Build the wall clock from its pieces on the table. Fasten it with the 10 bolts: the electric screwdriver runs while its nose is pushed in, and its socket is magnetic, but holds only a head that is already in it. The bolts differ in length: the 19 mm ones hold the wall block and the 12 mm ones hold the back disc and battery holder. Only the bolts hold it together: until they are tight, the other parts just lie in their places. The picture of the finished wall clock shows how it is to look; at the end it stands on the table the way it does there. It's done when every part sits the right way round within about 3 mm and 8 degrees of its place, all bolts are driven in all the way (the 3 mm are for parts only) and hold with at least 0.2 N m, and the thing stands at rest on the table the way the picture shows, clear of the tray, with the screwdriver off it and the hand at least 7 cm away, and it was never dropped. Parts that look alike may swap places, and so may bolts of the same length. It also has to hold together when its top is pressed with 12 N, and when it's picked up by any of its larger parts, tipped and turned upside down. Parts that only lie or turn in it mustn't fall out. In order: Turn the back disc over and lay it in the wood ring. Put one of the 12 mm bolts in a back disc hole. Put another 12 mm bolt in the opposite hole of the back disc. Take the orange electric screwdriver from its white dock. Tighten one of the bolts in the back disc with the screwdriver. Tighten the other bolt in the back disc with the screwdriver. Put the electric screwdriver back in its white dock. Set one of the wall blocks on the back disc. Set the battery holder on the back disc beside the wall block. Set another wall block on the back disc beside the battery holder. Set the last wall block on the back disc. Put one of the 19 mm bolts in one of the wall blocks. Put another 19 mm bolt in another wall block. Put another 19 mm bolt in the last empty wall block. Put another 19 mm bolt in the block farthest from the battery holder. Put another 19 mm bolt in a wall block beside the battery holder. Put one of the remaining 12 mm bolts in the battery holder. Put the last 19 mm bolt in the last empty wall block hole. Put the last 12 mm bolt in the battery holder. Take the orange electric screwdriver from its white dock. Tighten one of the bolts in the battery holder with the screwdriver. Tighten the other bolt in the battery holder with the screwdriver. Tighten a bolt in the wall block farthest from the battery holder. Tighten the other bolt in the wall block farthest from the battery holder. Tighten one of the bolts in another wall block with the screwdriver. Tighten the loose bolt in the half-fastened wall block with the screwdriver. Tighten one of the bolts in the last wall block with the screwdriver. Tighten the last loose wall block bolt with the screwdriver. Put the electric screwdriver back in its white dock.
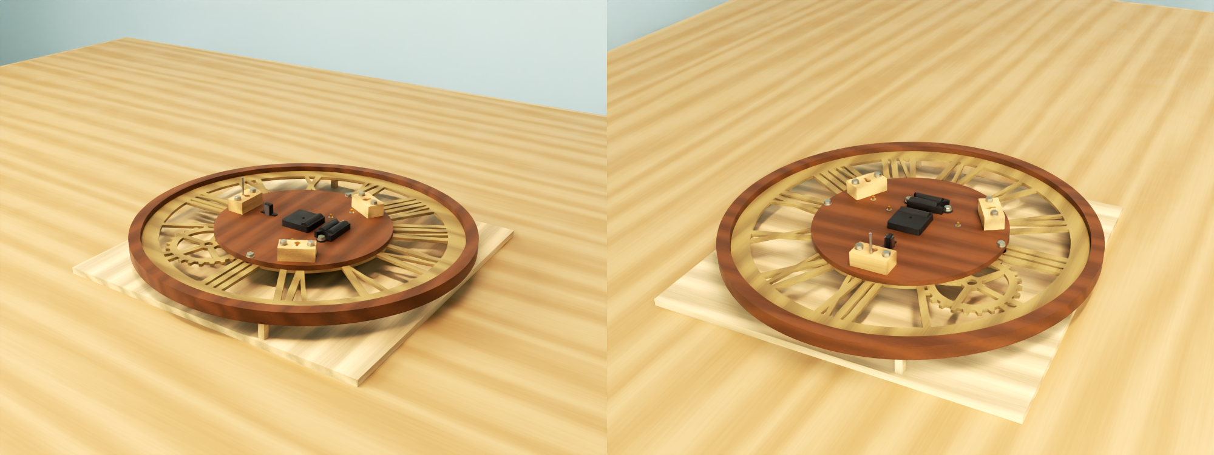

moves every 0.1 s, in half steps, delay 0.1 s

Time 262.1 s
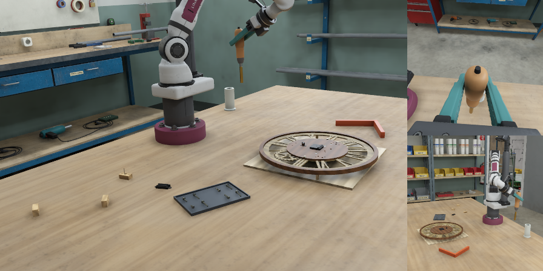C518 R525540641435556551563505577034

R453526575509472502500
R462546560507480501500
R475562537504488501500
R487568516
R497570503
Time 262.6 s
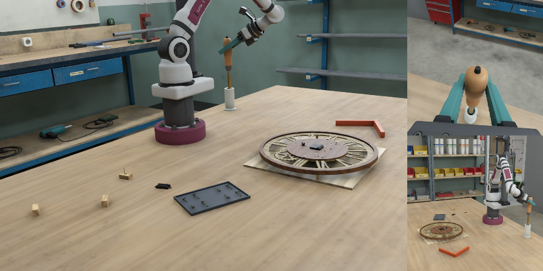C518 R516551656424552539547501588034

R500568500500500500500
R501558498
R501544498
R501526498
hold
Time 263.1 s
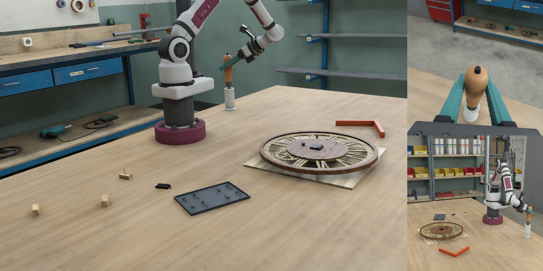C518 R516566656424552539547501589034

hold
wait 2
R500500500
R503504500
R503506500
R503504500
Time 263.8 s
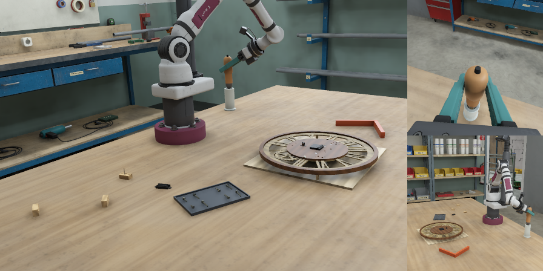C518 R516567656424552539547501588034

R501504498
R501506498
R500508500
R500508500
R500508500
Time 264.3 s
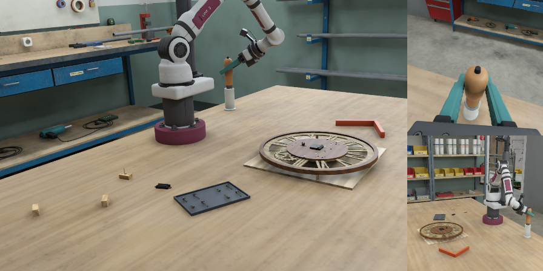C518 R516569656424552539547501588034

R503508500
R500498500
hold
hold
hold
